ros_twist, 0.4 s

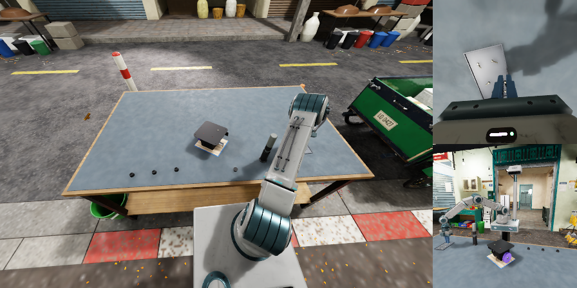R 531 -430 47, -4 0 -100, 11 99 -1, 6. Base. Camera -1 142 753, 62 -6 -78, -10 -99 0

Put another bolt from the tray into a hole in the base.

twist: {linear: {x: -0.007, y: 0.211, z: 0.054}, angular: {x: -0.10, y: 0.58, z: 0.73}}
gripper: {position: 0.000}
cmd_vel: {linear: {x: 0.000, y: 0.000}, angular: {z: 0.000}}
